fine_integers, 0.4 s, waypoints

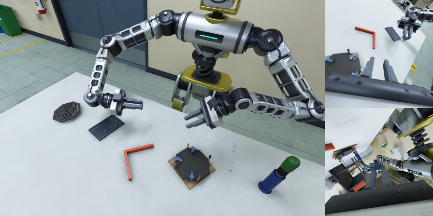R 380 -180 148, -43 90 -10, -88 -39 29, 14. L 381 52 163, 32 -70 -63, -80 -56 21, 27. Base. Camera 842 157 658, -66 -32 -68, -47 88 4
38009,-17994,14811,-15129,12969,16555,1442,38114,5223,16310,22048,-10108,8700,2665,0,0,0

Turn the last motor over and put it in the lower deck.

40398,-10263,17140,-10887,14984,21670,35,36524,3523,19391,20902,-3523,7473,2665,-26,-3,4
